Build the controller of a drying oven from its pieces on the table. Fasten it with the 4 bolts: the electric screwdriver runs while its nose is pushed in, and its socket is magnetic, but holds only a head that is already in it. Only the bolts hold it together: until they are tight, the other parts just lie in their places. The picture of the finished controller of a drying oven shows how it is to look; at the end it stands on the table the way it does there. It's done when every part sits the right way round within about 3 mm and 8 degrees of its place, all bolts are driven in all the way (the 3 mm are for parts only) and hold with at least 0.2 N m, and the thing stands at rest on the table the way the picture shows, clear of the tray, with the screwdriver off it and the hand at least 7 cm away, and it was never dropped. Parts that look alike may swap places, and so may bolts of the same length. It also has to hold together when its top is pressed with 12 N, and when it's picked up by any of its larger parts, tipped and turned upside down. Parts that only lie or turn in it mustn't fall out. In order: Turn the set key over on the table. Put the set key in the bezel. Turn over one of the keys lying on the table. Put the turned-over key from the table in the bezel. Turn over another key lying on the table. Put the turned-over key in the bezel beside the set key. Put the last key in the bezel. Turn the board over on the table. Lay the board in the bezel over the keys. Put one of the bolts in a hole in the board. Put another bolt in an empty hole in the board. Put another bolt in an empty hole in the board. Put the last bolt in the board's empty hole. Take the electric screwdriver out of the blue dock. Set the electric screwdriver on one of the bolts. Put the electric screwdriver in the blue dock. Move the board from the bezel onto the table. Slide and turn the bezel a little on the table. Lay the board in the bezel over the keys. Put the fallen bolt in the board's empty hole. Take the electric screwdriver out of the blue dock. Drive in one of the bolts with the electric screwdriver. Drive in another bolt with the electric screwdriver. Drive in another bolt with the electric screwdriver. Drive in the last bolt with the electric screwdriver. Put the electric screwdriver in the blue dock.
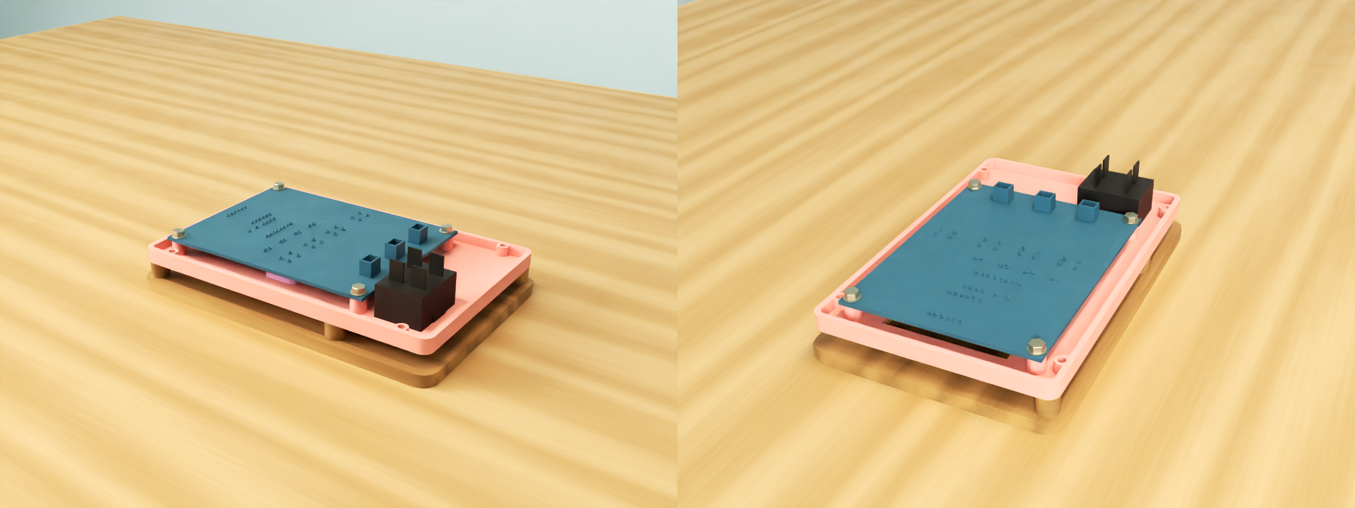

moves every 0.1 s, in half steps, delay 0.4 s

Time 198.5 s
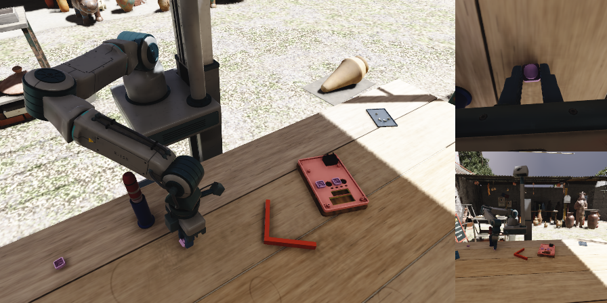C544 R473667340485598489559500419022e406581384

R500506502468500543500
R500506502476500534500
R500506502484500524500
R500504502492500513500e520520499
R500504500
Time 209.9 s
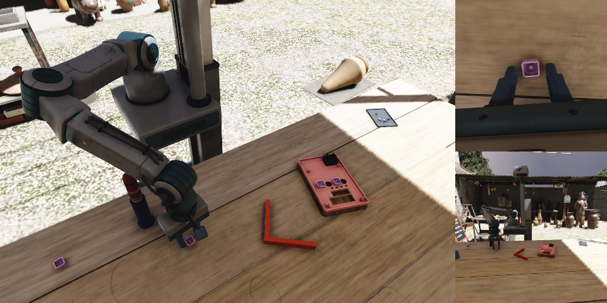C544 R474669342500600500421500439037e402583384

hold
hold
hold
hold
R500500500500500500493
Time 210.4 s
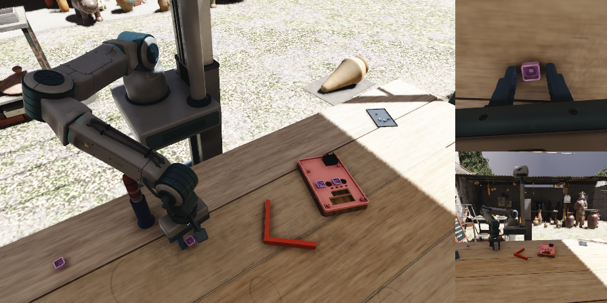C544 R474670342500600500421500439022e402583384

R500500500500500500504
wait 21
R500496500
R500490502e496500501
R504476503500498500500
R510460504
R521446508500494500500
R536438516500488500500e518472503
R553440521500484500500
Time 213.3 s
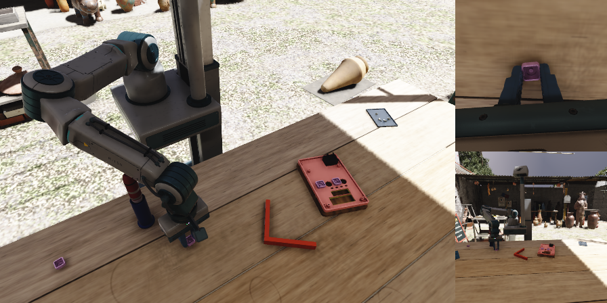C544 R474668342500600500421500438022e402583384

R567450526500480500500
R582466530500474500500e556490491
R591484538500472500500
R596496543500470500500e573508490
R597500547500470500500
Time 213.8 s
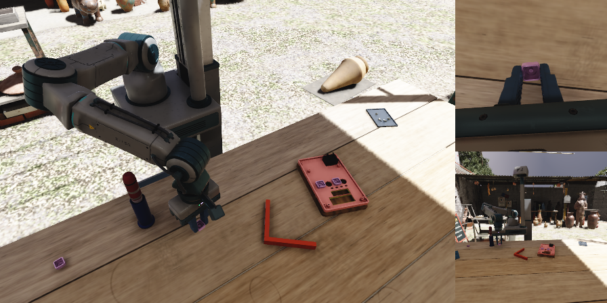C544 R486653346500600500429500430022e409575385

R598500545500470500500e580512496
R598500545500470500500
R596500545500470498500
R596498543500470498500e584514508
R596498543500470500500
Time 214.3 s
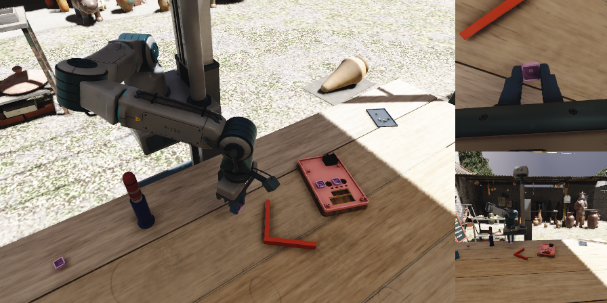C544 R511651357500600500451500413022e428577383

R598500545500470500500e590518518
R598500545498470500500
R596502543498470500500
R596502541500470498500e592522532
R596504543500470498500
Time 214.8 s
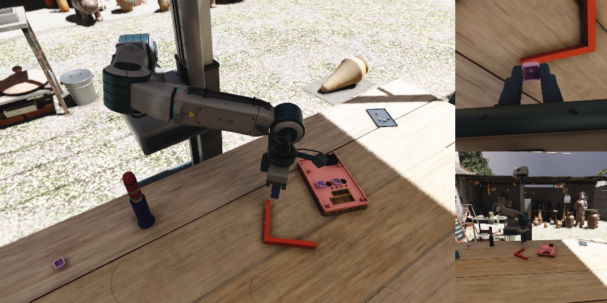C544 R535651367500600501474500403022e447579384

R591510540500470500500
R587516539498472500500
R573526533498478500500e575534547
R556532526498484498500
R536534516500488498500
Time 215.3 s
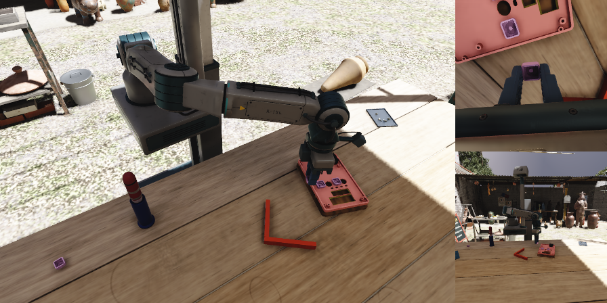C544 R563652380499600501505501400022e477585395

R517530507
R506522503
R500514502
R500508502
hold
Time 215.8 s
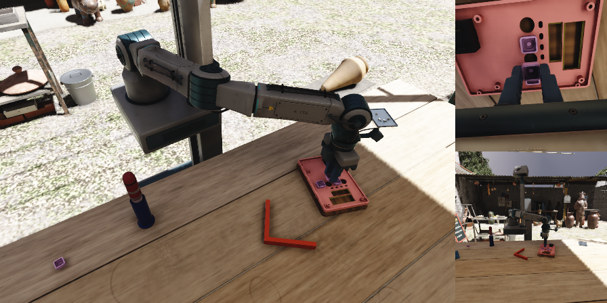C544 R577660386500600500519500402022e490593405

R500500500
hold
hold
hold
hold
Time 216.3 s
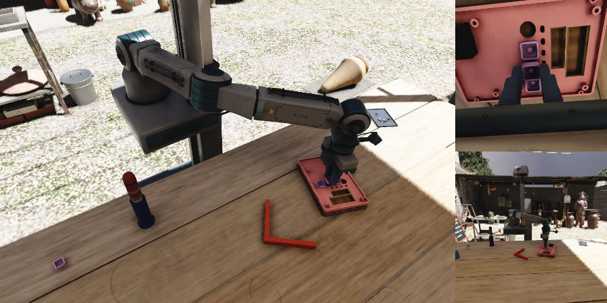C544 R577662386500600500519500402022e491594405

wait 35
R500502500
R500504500
R500506500500500502500
R500508500
R500508502
R500508500
R500508500
R500508502
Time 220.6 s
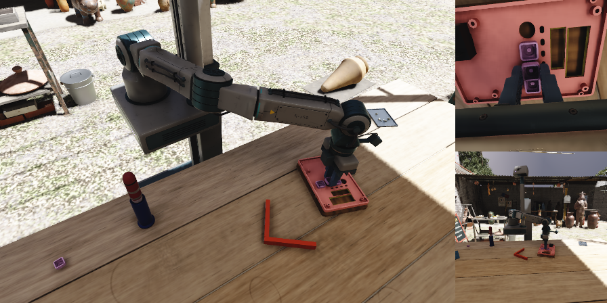C544 R577663386499600500519500402022e491594405

R500504502
R500502500
hold
hold
hold
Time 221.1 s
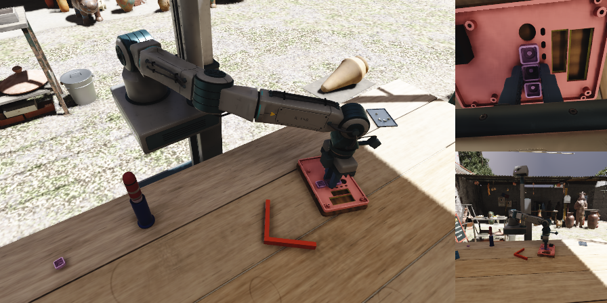C544 R577666386499600500519500402022e491595406

hold
hold
R500500500500500500515
R500500500500500500508
hold
R500500502
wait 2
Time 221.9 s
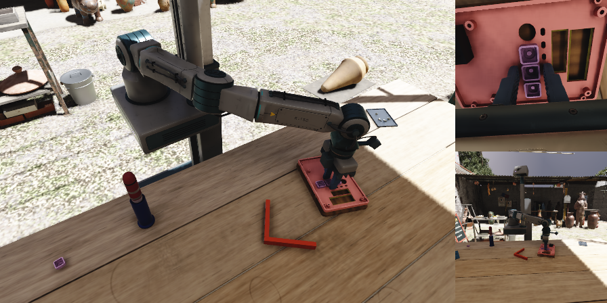C544 R577666386499600500519500402036e492596406

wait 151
R500496500
R498488500
R498476500
R500462498
R502450498e500480502
R500448500
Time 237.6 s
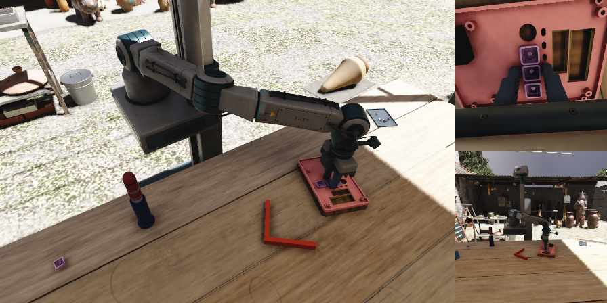C544 R577666386499600500519500402030e492596406

R498456500
R500468500
R502482502
hold
hold
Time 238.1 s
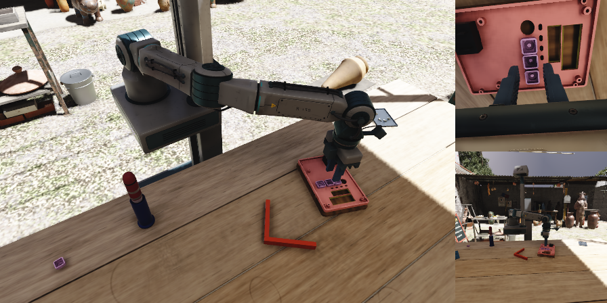C544 R577654386499600500519500402030e491589406

hold
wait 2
B498500500
B489500499
R498500498 B474500497
R498500498 B459500495
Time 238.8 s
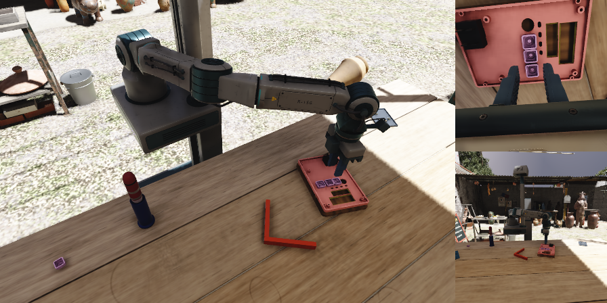C544 R577651386499600500519500402030e491588406

R498500498498502500500 B450500495
R496500497 B449500494
R496500497 B455500494
R497498495 B467500495
R498498500 B483500497
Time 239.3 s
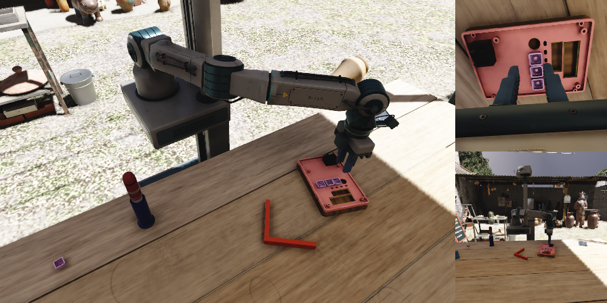C544 R589651392499600500517500401030e503588413

R501498504
R501498506
R503500507500498500500
R503500505
R504500503
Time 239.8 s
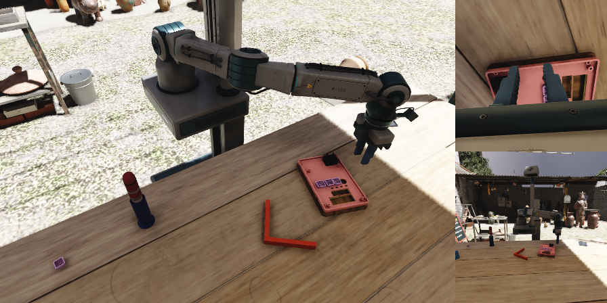C544 R600651397499600500515500401030e514588420

R502498502
hold
hold
R498500500
R500500500
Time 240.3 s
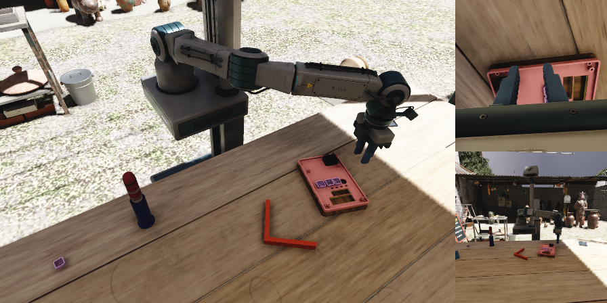C544 R600651398499600500516500401030e515588420

hold
hold
hold
hold
hold
hold
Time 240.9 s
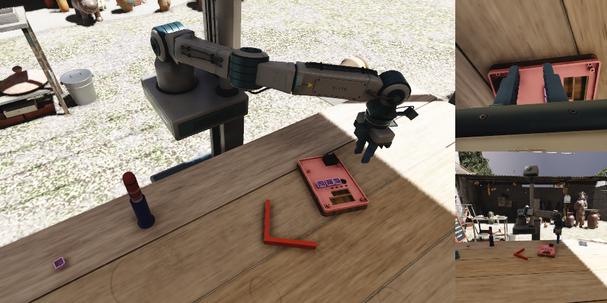C544 R601651398499600500516500401030e515588420

hold
R498498500500500500507
R490498499500506500500
R477500493500512500500
R458502482500524500500
R442502469500534500500
R430500453500544500500e434490456
R426498441500548500500
R428498429502550500500
R431500423502550500500e446496472
